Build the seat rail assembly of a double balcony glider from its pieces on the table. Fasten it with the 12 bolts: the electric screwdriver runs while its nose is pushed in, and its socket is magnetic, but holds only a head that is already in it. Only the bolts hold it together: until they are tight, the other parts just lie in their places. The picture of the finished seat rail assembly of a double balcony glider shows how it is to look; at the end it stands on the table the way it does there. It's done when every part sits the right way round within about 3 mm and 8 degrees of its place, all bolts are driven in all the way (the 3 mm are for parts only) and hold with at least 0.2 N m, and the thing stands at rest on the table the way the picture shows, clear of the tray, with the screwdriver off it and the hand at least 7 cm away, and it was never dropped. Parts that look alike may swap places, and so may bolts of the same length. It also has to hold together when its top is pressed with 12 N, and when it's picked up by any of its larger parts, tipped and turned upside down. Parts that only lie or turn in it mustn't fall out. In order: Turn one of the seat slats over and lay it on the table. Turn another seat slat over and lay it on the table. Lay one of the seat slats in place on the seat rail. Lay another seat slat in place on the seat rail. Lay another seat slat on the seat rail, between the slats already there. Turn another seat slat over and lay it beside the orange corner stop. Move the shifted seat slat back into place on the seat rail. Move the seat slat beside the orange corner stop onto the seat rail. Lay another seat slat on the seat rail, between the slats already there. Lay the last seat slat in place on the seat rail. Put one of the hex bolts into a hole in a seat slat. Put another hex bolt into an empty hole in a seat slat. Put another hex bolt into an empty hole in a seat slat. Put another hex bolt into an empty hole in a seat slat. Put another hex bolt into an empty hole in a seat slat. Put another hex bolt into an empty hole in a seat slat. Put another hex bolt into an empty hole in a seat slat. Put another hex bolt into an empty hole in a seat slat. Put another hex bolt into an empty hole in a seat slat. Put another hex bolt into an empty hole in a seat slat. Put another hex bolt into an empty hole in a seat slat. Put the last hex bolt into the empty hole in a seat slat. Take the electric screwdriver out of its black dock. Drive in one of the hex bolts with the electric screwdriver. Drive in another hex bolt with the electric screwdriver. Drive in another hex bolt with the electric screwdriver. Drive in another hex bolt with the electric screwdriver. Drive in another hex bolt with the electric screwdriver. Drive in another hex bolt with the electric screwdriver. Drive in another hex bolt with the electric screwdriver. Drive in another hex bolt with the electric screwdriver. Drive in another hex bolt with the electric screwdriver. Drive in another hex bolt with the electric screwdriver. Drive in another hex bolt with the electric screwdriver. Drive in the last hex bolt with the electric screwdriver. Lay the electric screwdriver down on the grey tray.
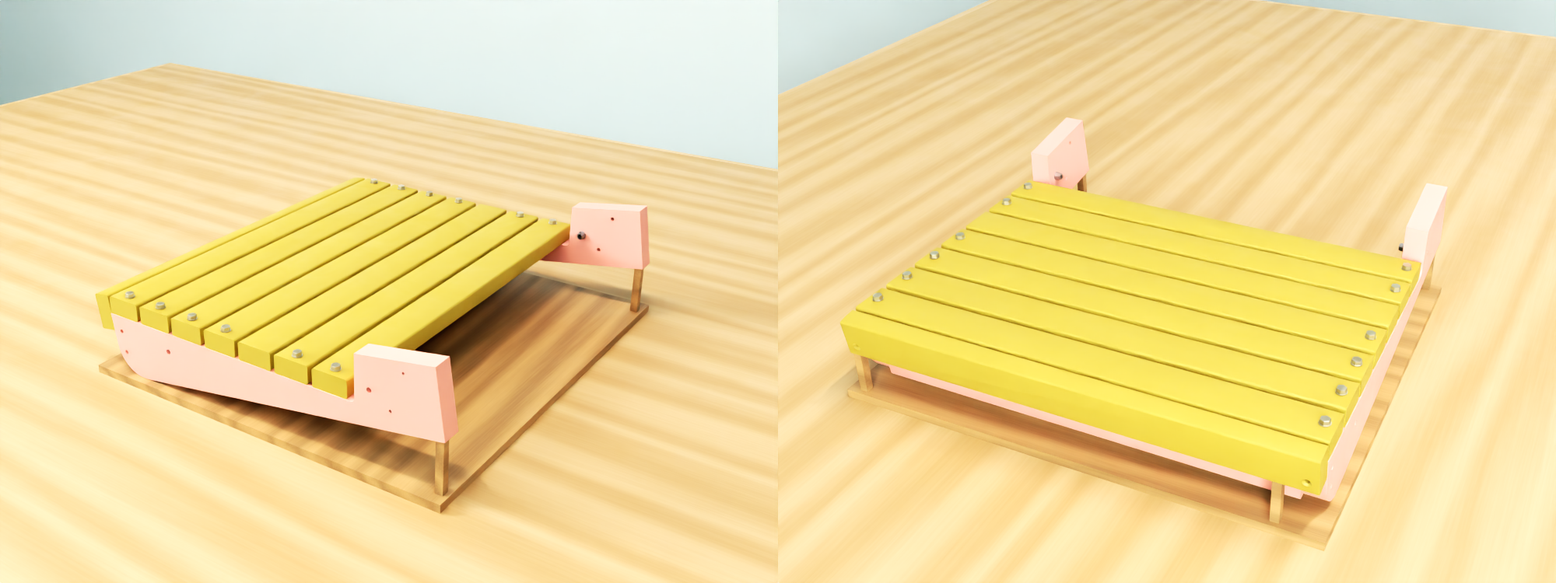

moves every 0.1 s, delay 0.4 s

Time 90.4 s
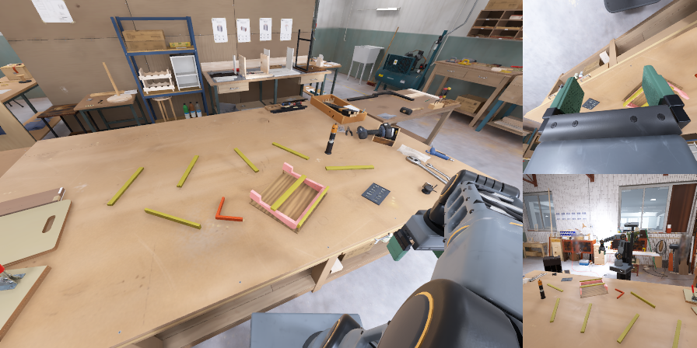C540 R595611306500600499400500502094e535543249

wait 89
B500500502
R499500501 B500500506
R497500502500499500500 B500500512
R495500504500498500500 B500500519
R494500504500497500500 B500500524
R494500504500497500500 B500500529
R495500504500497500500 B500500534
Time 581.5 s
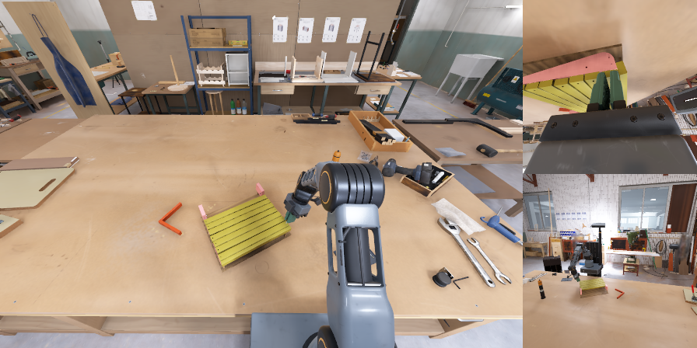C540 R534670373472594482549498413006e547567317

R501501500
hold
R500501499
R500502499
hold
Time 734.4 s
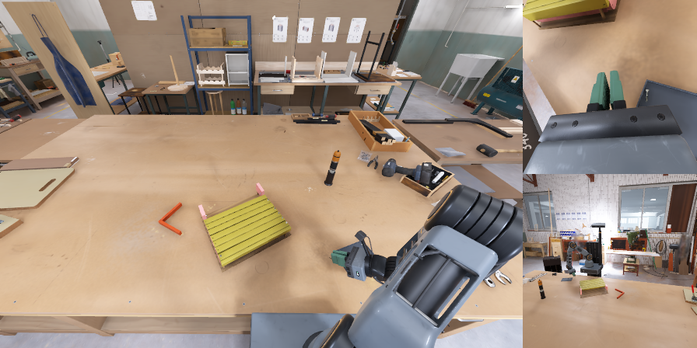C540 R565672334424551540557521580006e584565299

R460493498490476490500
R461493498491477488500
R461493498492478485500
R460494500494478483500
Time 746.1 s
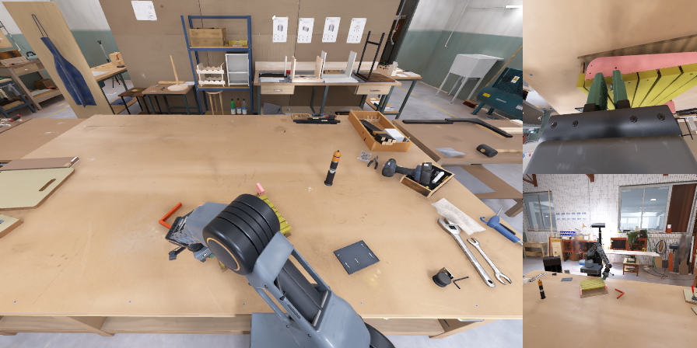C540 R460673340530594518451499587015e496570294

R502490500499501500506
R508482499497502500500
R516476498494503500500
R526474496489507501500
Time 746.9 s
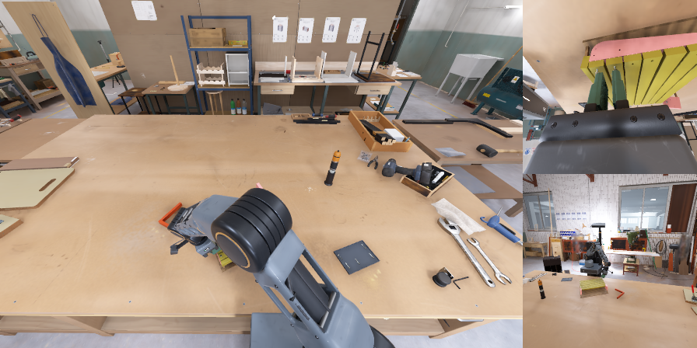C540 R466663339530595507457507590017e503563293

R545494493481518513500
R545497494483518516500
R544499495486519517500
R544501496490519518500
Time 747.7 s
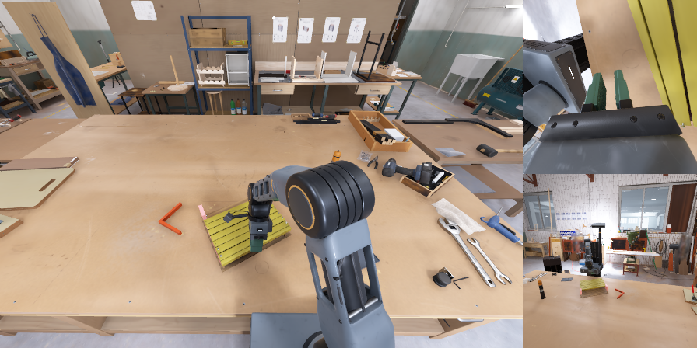C540 R501656333487588454489545589017e528554299

R543507501504522517500
R542508502507522515500
R542509503509522513500
R542511503510523511500
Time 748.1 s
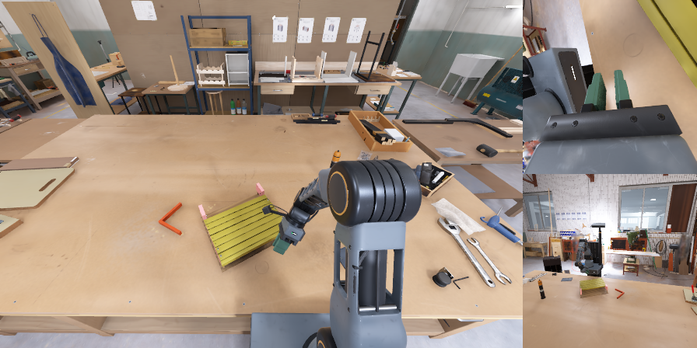C540 R522658333445575463505547588017e547553300

R542511503511524509500
R543511504512524507500
R543511504512525505500
R544512505513525503500
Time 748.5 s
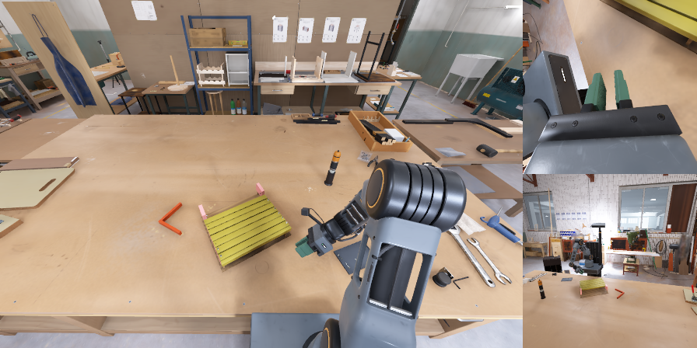C540 R539661334424564491523540589017e560555300

R544512504513525500500
R544512504512526498500
R544512503511526497500
R545513503510526495500
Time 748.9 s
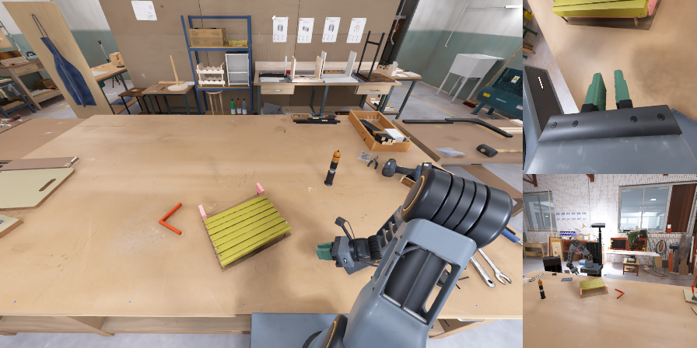C540 R557666335422554531552528581017e576559298

R545514503508525494500
R544515502506522493500
R539515501504517494500
R529515500502511496500
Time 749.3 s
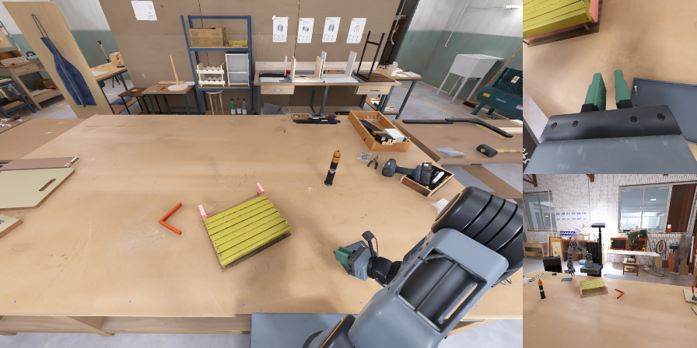C540 R579672337447546571583511555017e592566292

R519514501501505498500
R509511501
R503506501
R500502500
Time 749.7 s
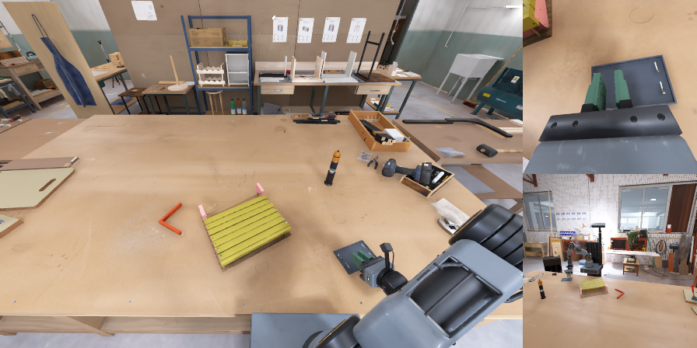C540 R596678337471544585595501532017e600572289

R499501500
hold
hold
hold
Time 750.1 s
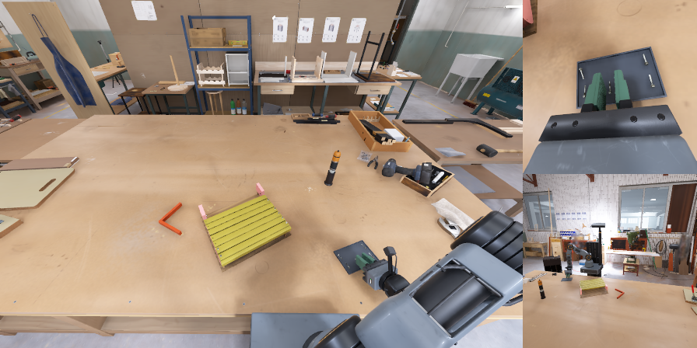C540 R599681337472544585595500531017e603576289

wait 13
R500500500500500500496
hold
R499500499
R498501499500500500506
hold
R499503500
R499504500
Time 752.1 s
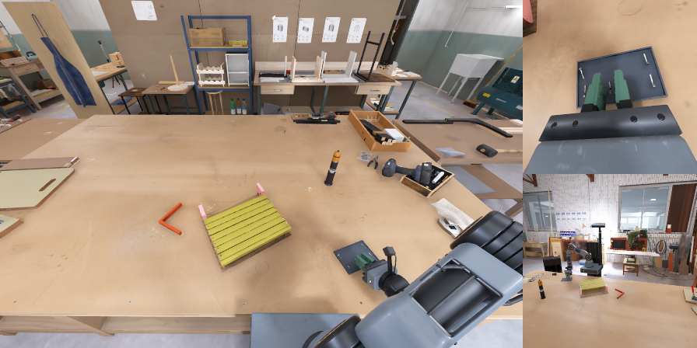C540 R598682337472544585595501531016e603576289

R500504501
R500503501
R500501500500499500500
hold
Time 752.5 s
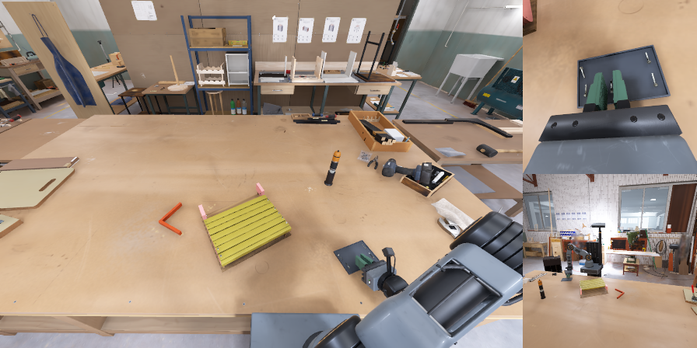C540 R598683337472544585595501531013e603577290

hold
hold
hold
hold
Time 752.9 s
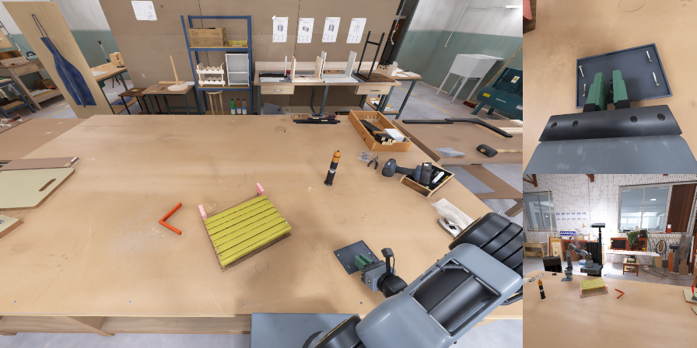C540 R598684337471544585595501532013e604577290

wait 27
R500500500500500500487
hold
hold
hold
hold
hold
hold
R500497500
R500493500
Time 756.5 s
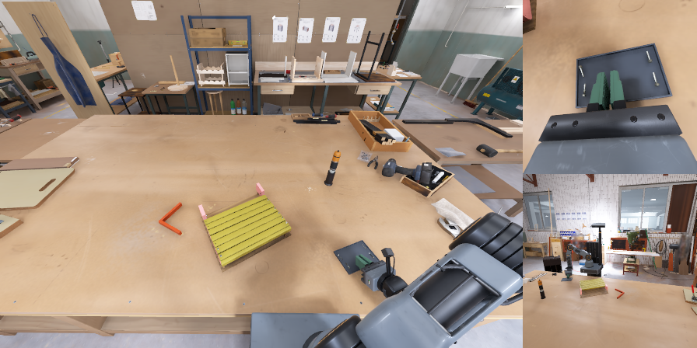C540 R598684337471544585595501532006e604577290

R498488500
R493485500500498501500
R483484500499492503500
R474486501498486504500
R467489501496480505500
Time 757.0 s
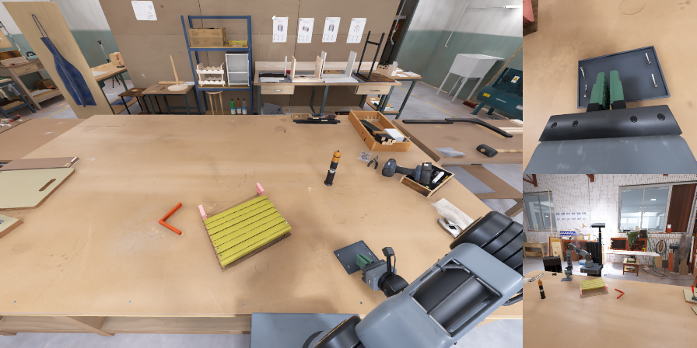C540 R597681337472544585595501531006e602575289

R462491500493476506500
R457492499491473505500
R455492499490472504500
R454492498489472502500
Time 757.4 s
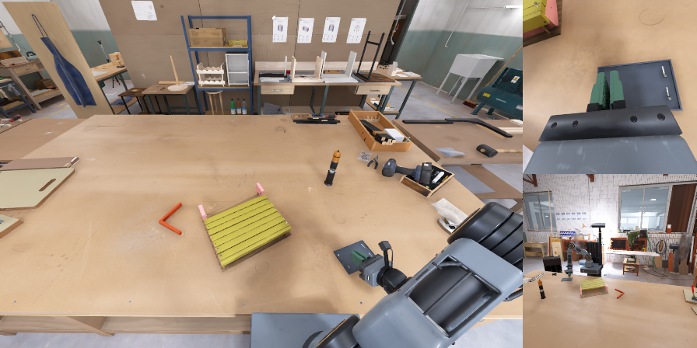C540 R587675337454545576587507549006e596569290

R454492497488472500500
R455493498488473498500
R456493498488474496500
R456493498489475493500
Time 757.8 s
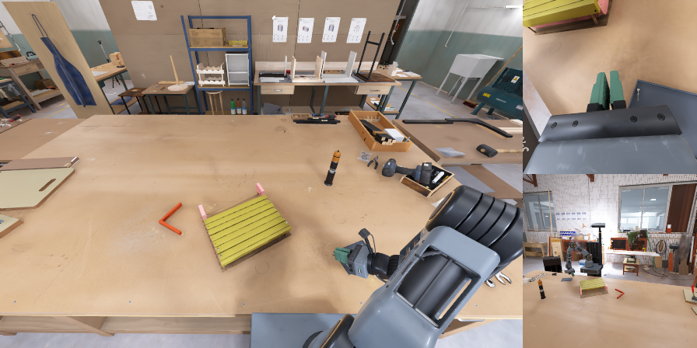C540 R568671337426551544560521577006e586565297

R456494499489475490500
R456494499490475488500
R456494500491476487500
R456494501493477485500
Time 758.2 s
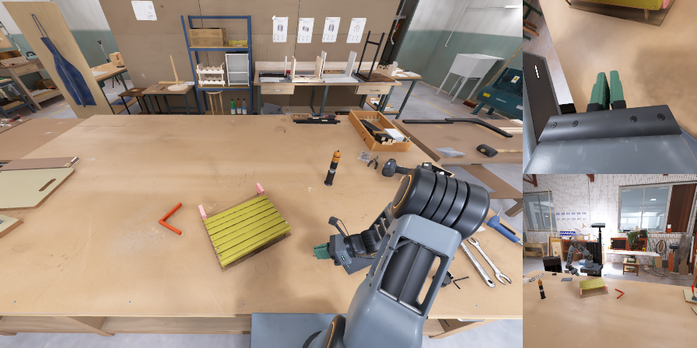C540 R549668336420560503528533590006e571561304

R457494502496478483500
R456494503498478481500
R455494504501479480500
R454494505504480480500
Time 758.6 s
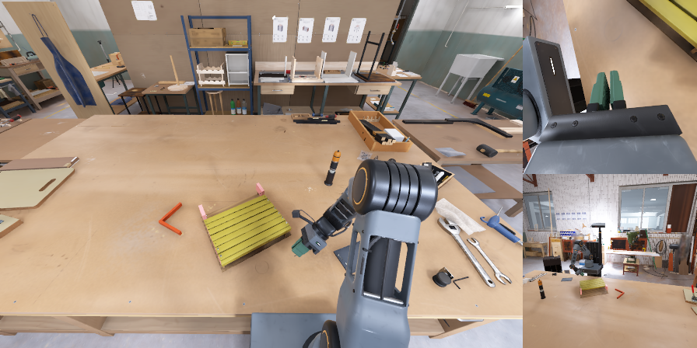C540 R530666336440573467503543590006e553558307

R454495505507481480500
R454496506510482481500
R453496507513483482500
R452497508516484484500
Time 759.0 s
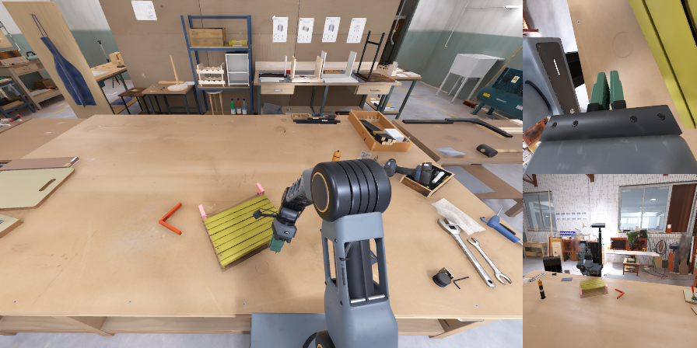C540 R510663338478586454487544589006e534557305

R451497509518484487500
R452498509520485490500
R452499508521486492500
R453500507520488495500
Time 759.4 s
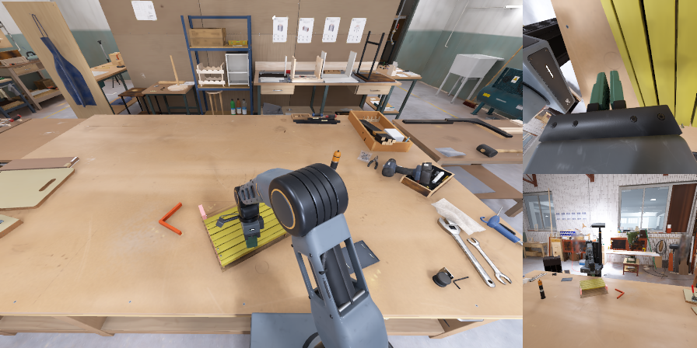C540 R493662340510594467476534591006e522559303

R456501507518490497500
R466505505512493499500
R477510503506496500500
R489510502
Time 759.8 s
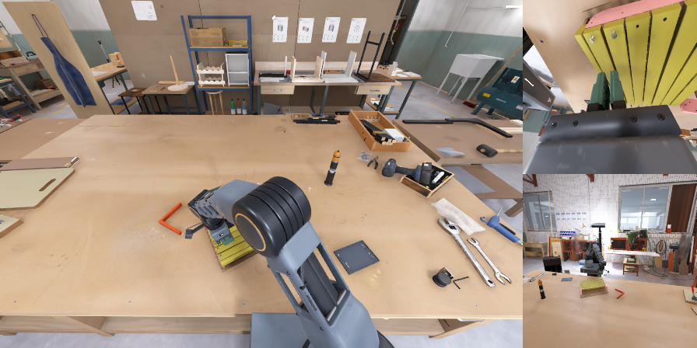C540 R469661345529596504458509590006e505564296

R498507502
R501504501
hold
hold
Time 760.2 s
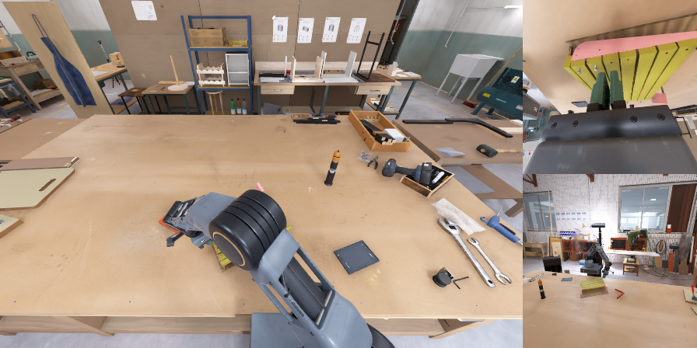C540 R458664346530594518451499587006e498569295

hold
hold
hold
hold
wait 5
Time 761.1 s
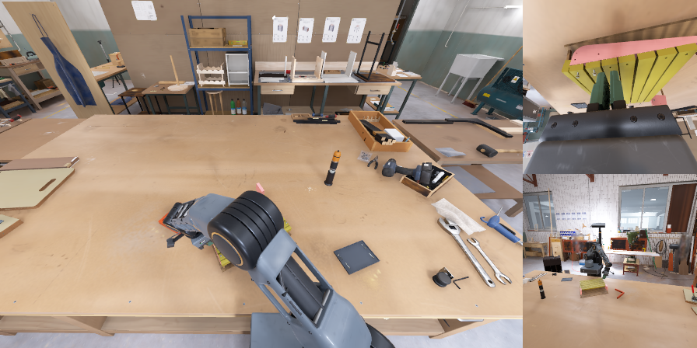C540 R458665347530594517451499587006e498569296

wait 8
R499501500
R498503500
R498505499
R498505499
R498505499
R498505499
R498506499
R498505499
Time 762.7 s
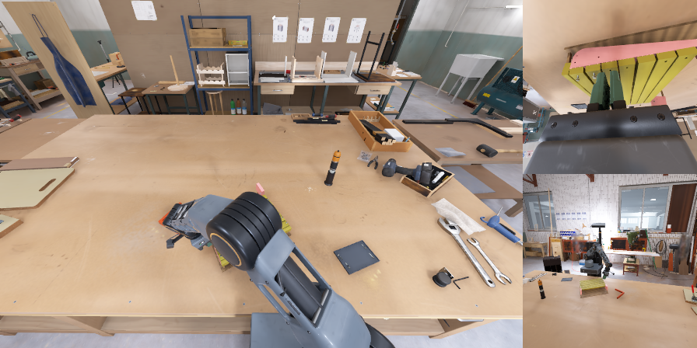C540 R457667346530594517451499587006e497570296

R499504500
R500503500
hold
hold
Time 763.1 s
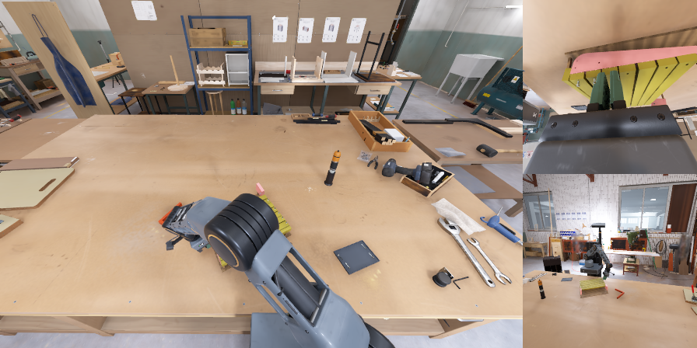C540 R456669346530594517451499587006e495572296

R500501500
hold
R500501500
hold
R500501501
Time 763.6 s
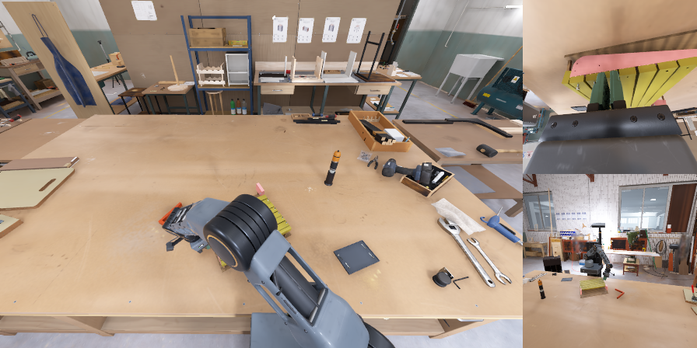C540 R456670346530594517451499587006e495572297

hold
hold
R499500500
R499501500
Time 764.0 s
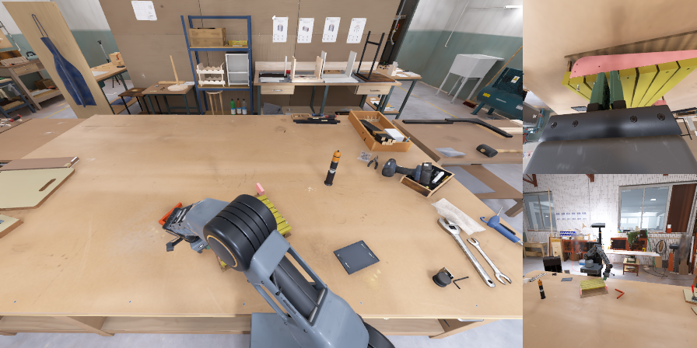C540 R456670346530594517451499587006e495573297

hold
R500501500
hold
R500501499
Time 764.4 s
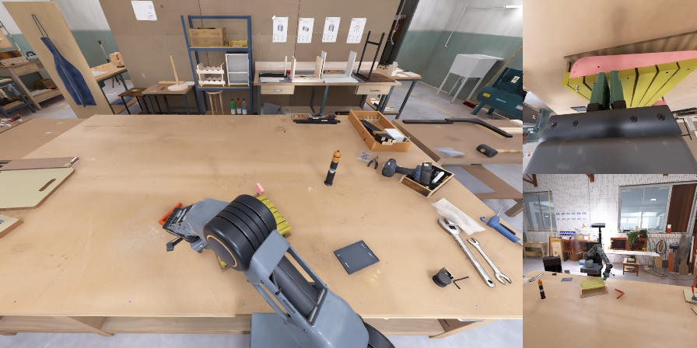C540 R456671346530594517451499587006e495573297

R501502499
R501504500
R500504500
R500503500
R500502500
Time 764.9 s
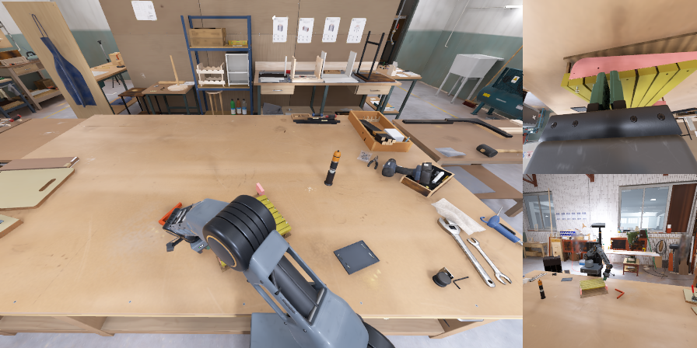C540 R456671346530594518451499587006e495573297

hold
hold
hold
hold
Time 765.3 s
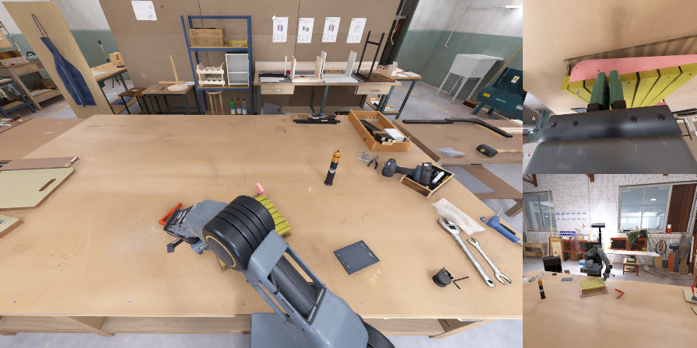C540 R456673346530594517451499587006e494574297

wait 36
R500500500500500500514
R500500500500500500505
hold
hold
hold
hold
R500499500
R501496500
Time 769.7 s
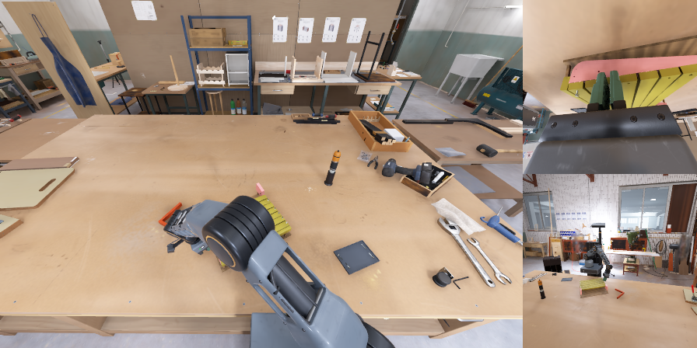C540 R456673346530594517451499587011e494574297

R502491500500501500506
R507483499498502500500
R513477497494503500500
R522475494489506501500
R530476492484509502500
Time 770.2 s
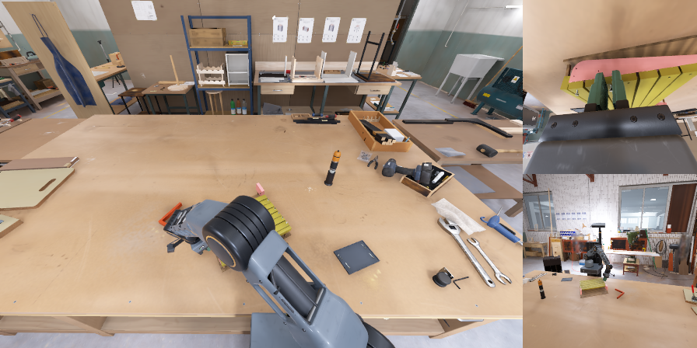C540 R456672346530594517451499587011e495573297

R536480490479512504500
R538485490477513507500
R540490491477515510500
R541493491479516513500
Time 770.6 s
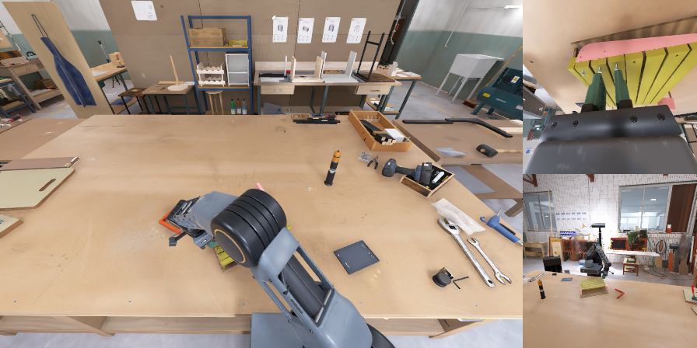C540 R463662344529596504458509590017e503566297

R541496492482516515500
R541499493485517517500
R541501494488518519500
R540502495491519519500
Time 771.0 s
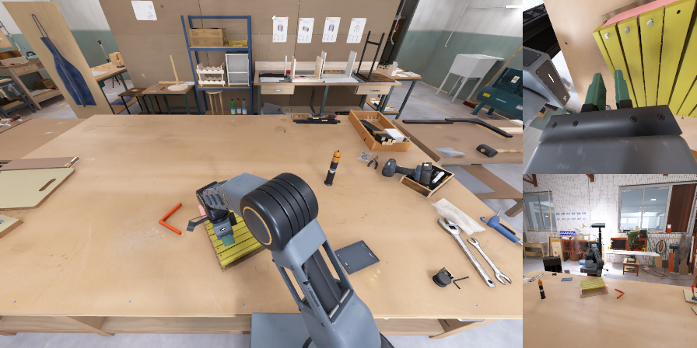C540 R480656340514594468473534590017e516560301

R539503495494519519500
R539505495497519519500
R540506497500521519500
R540506498503522518500
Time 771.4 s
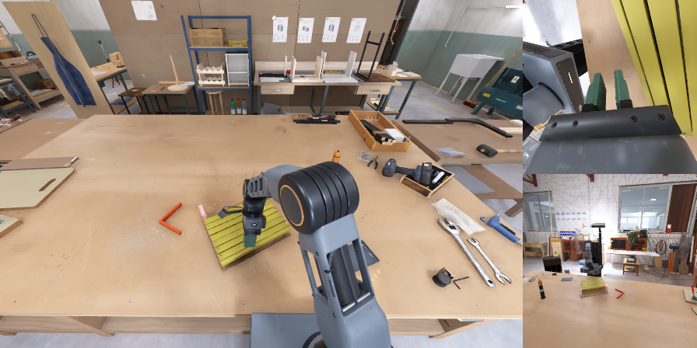C540 R497656337478584451485547587017e531556303

R540507499506522517500
R541508499507523515500
R542509499509524512500
R541510500511525510500
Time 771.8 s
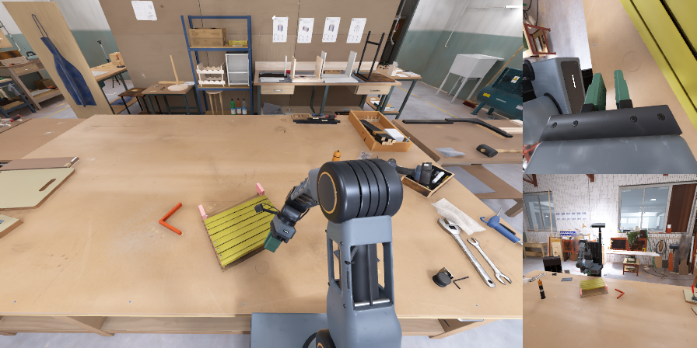C540 R514658335441571461498547588017e546555303

R541510500511525508500
R541511499511525506500
R542512498512526503500
R544513498512527501500
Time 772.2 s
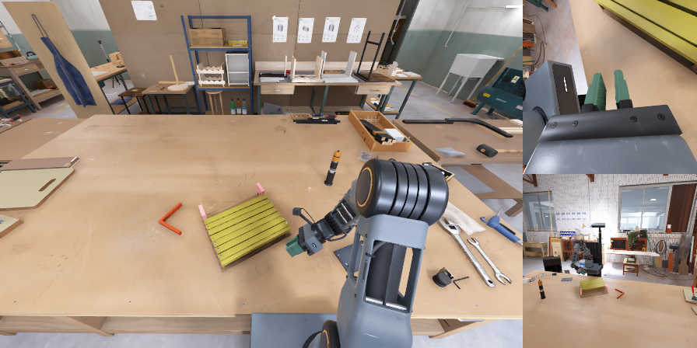C540 R530661334420560490518539590017e559556303

R545513500512527498500
R544513501510527496500
R543513501509527495500
R543513501507526493500
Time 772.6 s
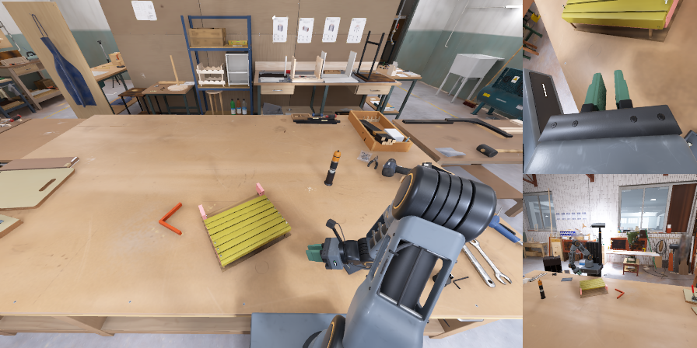C540 R551666334421549537553525581017e579561298

R543514500505523493500
R540515499504519494500
R532516499502513495500
R522515499501506497500
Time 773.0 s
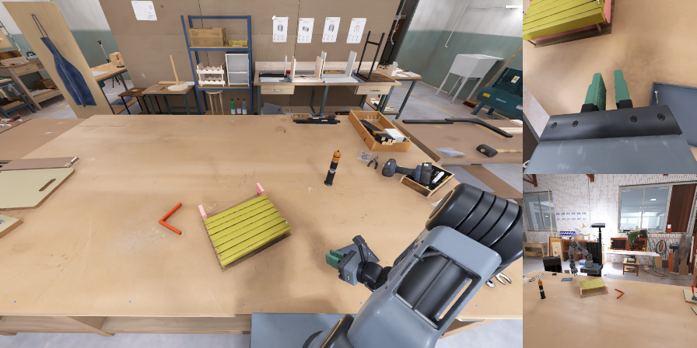C540 R570672334446544572583511555017e592566293

R511512500500502499500
R503508501
hold
R500500500
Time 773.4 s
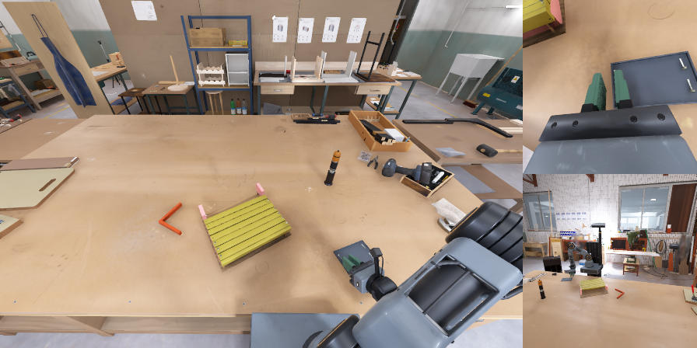C540 R584678333468544584594502535017e598571290

hold
R500500500
hold
hold
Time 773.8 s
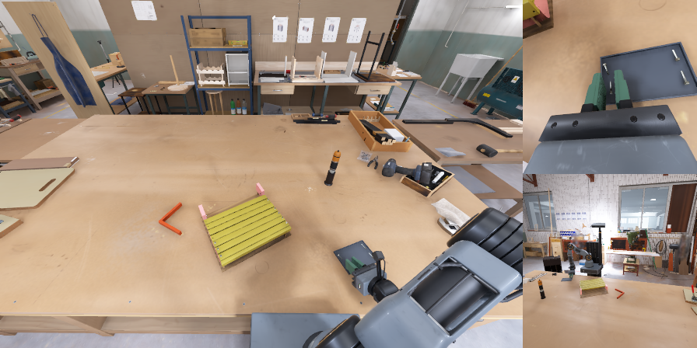C540 R587682333470544585594501533017e601575290

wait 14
R500500500500500500494
hold
R499500499
R499501498501500500504
R499502498
R501502499500498500500
R502502500500496500500
